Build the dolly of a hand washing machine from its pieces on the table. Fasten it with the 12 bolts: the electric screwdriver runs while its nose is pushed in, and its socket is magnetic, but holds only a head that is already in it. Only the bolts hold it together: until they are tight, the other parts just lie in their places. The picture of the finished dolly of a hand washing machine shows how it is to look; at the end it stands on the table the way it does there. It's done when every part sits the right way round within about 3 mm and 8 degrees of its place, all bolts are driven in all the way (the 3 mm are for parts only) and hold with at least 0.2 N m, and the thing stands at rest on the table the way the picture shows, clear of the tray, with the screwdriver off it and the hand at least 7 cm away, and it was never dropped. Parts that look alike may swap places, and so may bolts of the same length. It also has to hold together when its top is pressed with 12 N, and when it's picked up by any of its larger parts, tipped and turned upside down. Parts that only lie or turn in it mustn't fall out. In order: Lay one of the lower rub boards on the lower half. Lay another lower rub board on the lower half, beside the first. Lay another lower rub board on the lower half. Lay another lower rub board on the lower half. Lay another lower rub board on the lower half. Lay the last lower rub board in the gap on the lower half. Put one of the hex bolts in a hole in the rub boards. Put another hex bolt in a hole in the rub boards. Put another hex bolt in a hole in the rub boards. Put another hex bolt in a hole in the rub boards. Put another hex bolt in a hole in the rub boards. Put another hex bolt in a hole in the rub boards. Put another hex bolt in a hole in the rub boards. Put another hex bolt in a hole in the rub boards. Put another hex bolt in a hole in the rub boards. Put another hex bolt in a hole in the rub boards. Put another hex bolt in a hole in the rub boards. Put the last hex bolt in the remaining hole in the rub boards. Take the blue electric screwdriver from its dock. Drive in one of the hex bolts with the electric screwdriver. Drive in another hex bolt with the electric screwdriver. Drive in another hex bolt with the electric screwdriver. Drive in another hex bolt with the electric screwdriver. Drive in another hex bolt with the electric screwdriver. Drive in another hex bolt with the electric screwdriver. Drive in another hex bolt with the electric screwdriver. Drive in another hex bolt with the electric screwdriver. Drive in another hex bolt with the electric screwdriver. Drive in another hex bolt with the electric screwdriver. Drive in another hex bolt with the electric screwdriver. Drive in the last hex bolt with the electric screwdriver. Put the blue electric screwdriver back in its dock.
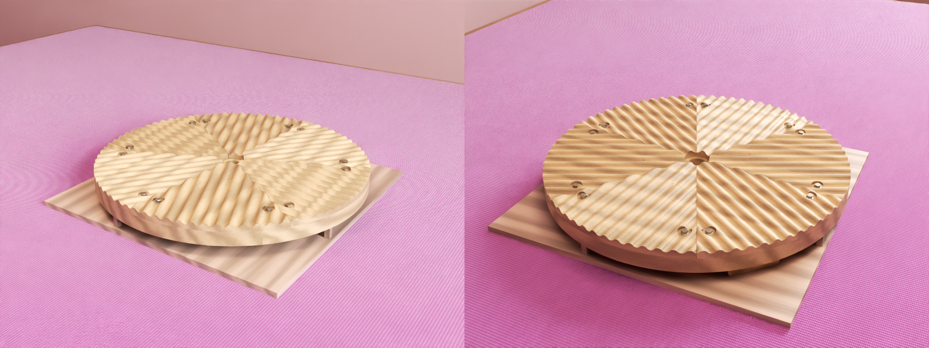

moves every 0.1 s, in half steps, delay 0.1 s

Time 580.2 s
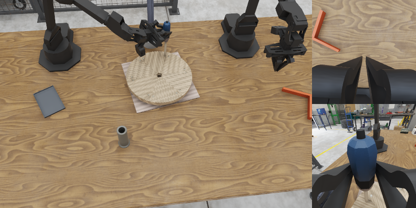C557 R520697473582528550550505414031 L626702421496599484401495490006

R498418498
R497414497
R498420500499500487500
R498428500
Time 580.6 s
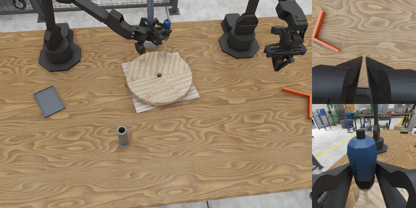C557 R520694473582528550550507414031 L626702421496599484401495490006

R498434500
hold
hold
hold
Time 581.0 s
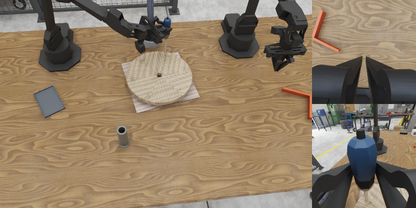C557 R520692473582528550550507414031 L626702421496599484401495490006

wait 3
R492444500
R478444497498498489500
R457444493498496489500
R428444485496492491500
R405446478496488491500
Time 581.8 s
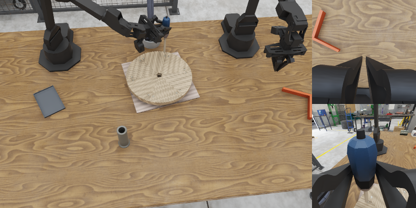C557 R517691473582528551551507414031 L626702421496599484401495490006

R388454476494486489500
R390466481496486489500
R408476489
R433478496498492491500
